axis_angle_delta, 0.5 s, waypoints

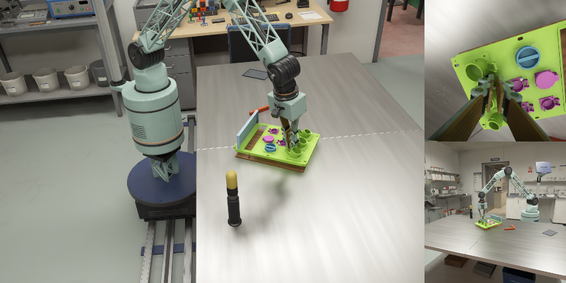R -110 -847 829, 15 -6 -99, 32 95 -1, 6. Base. Camera -1257 -1310 1708, 66 49 -57, 55 -83 -9

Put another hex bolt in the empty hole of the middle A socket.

position: 0.0 0.0 0.0; gripper: 2.1
base: 0.0 0.0 0.0
